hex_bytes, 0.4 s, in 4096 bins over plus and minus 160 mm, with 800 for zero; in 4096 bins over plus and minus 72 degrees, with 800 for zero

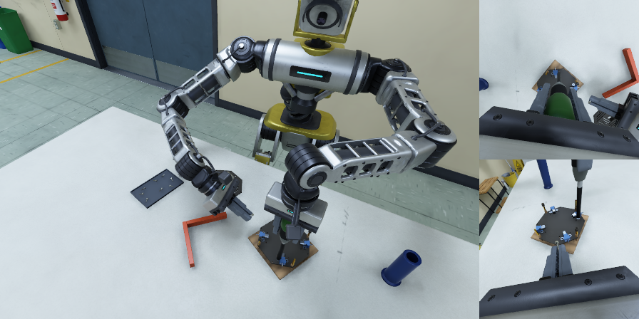R 42 588 406, 74 60 -30, -37 -1 -93, 3. L 125 500 301, -1 100 -1, -88 0 48, 36. Base. Camera 658, 3 68 73, 100 -4 0

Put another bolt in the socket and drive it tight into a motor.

9CF807BA480393C814F40800800800800800800C24800800800
